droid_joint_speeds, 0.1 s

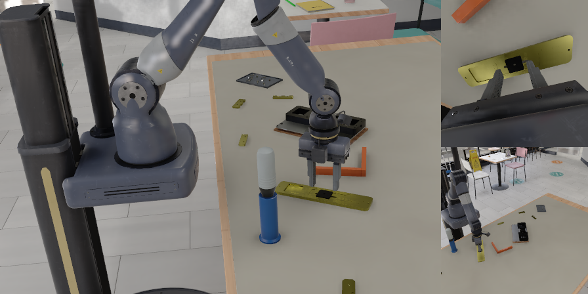R joints 8 51 96 1 33 -68, 478 -56 41, 0 0 -100, 86 -51 0, 48. Torso joints 513. Base. Camera 227 -1271 763, 1 90 -44, 100 -5 -8

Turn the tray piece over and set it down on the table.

[0.00, 0.07, -0.01, 0.00, -0.06, 0.00, 0.57, 0.000, 0.000, 0.000, 0.00]
